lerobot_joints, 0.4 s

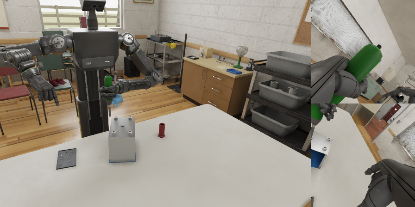R joints 23 82 -16 118 90 -63 -6, 453 -331 392, 0 0 -100, 82 57 0, 61, tips 13 -10 103, 13 89 104, 5 37 63, -8 34 55, -18 33 50. L joints 32 31 -69 120 129 25 -6, 430 -98 401, 6 -99 10, -98 -8 -16, 0, tips 15 -46 99, 17 -67 108, 5 -37 104, -10 -58 102, -23 -59 92. Torso joints 857. Base. Camera 1346 -381 791, -75 50 -44, 53 84 5
{"right_j1.pos": 22.7, "right_j2.pos": 82.4, "right_j3.pos": -15.6, "right_j4.pos": 117.7, "right_j5.pos": 90.5, "right_j6.pos": -62.8, "right_j7.pos": -5.7, "right_grip.pos": 75, "right_thumb_x.pos": 13.0, "right_thumb_y.pos": -10.5, "right_thumb_z.pos": 103.1, "right_index_x.pos": 12.9, "right_index_y.pos": 89.3, "right_index_z.pos": 103.7, "right_middle_x.pos": 5.1, "right_middle_y.pos": 36.6, "right_middle_z.pos": 62.7, "right_ring_x.pos": -8.0, "right_ring_y.pos": 33.7, "right_ring_z.pos": 55.0, "right_little_x.pos": -18.2, "right_little_y.pos": 33.3, "right_little_z.pos": 49.7, "left_j1.pos": 32.3, "left_j2.pos": 30.8, "left_j3.pos": -68.8, "left_j4.pos": 119.5, "left_j5.pos": 129.2, "left_j6.pos": 24.7, "left_j7.pos": -6.3, "left_grip.pos": 0, "left_thumb_x.pos": 15.3, "left_thumb_y.pos": -46.2, "left_thumb_z.pos": 98.7, "left_index_x.pos": 16.7, "left_index_y.pos": -66.6, "left_index_z.pos": 107.6, "left_middle_x.pos": 5.1, "left_middle_y.pos": -36.9, "left_middle_z.pos": 104.3, "left_ring_x.pos": -10.3, "left_ring_y.pos": -57.6, "left_ring_z.pos": 102.4, "left_little_x.pos": -23.2, "left_little_y.pos": -58.8, "left_little_z.pos": 92.0, "t1.pos": 856.5, "forward.pos": 0.0, "left.pos": 0.0, "turn_left.pos": 0.0}

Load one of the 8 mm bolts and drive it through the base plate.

{"right_j1.pos": 22.7, "right_j2.pos": 82.4, "right_j3.pos": -15.6, "right_j4.pos": 117.8, "right_j5.pos": 90.4, "right_j6.pos": -62.7, "right_j7.pos": -5.5, "right_grip.pos": 75, "right_thumb_x.pos": 12.6, "right_thumb_y.pos": -10.2, "right_thumb_z.pos": 103.9, "right_index_x.pos": 13.5, "right_index_y.pos": 89.0, "right_index_z.pos": 104.2, "right_middle_x.pos": 5.0, "right_middle_y.pos": 36.3, "right_middle_z.pos": 62.6, "right_ring_x.pos": -8.0, "right_ring_y.pos": 33.9, "right_ring_z.pos": 54.9, "right_little_x.pos": -18.1, "right_little_y.pos": 33.3, "right_little_z.pos": 49.7, "left_j1.pos": 34.6, "left_j2.pos": 15.9, "left_j3.pos": -74.7, "left_j4.pos": 109.2, "left_j5.pos": 130.1, "left_j6.pos": 31.7, "left_j7.pos": -11.5, "left_grip.pos": 0, "left_thumb_x.pos": 13.3, "left_thumb_y.pos": -58.0, "left_thumb_z.pos": 92.0, "left_index_x.pos": 16.8, "left_index_y.pos": -64.1, "left_index_z.pos": 107.7, "left_middle_x.pos": 4.1, "left_middle_y.pos": -32.9, "left_middle_z.pos": 102.0, "left_ring_x.pos": -10.3, "left_ring_y.pos": -57.6, "left_ring_z.pos": 102.4, "left_little_x.pos": -23.3, "left_little_y.pos": -57.6, "left_little_z.pos": 91.1, "t1.pos": 856.7, "forward.pos": 0.0, "left.pos": -0.1, "turn_left.pos": 0.0}
